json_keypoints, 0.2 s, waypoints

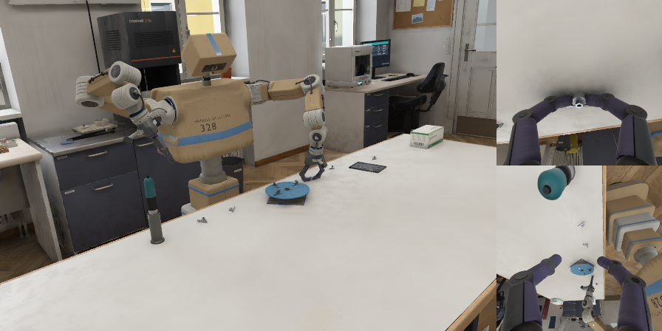R 350 -399 275, 10 43 -90, -97 25 1, 56, tips 0 -36 146, 0 36 146. L 371 279 -1, -26 5 -96, -23 -97 1, 18, tips 0 17 130, 0 -17 130. Base. Camera 1530 -1005 643, -74 60 -31, 64 76 -7
{"right": {"points": [338.0, -450.1, 383.3, 386.7, -408.4, 274.9, 313.1, -389.1, 276.0], "thumb": [0.0, -36.5, 146.4], "index": [0.0, 36.2, 146.0]}, "left": {"points": [402.6, 272.5, 115.2, 367.3, 260.4, -0.4, 375.7, 296.9, -0.7], "thumb": [0.0, 17.0, 129.9], "index": [0.0, -17.1, 130.4]}, "base": [0.0, 0.0, 0.000]}

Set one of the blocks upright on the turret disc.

{"right": {"points": [338.0, -449.8, 383.4, 386.8, -408.4, 275.0, 312.9, -389.0, 276.0], "thumb": [0.0, -36.4, 146.4], "index": [0.0, 36.5, 146.1]}, "left": {"points": [402.5, 272.3, 114.7, 367.4, 261.4, -0.8, 375.3, 295.5, -1.2], "thumb": [0.0, 18.0, 128.9], "index": [0.0, -15.1, 129.4]}, "base": [0.0, 0.2, 0.000]}
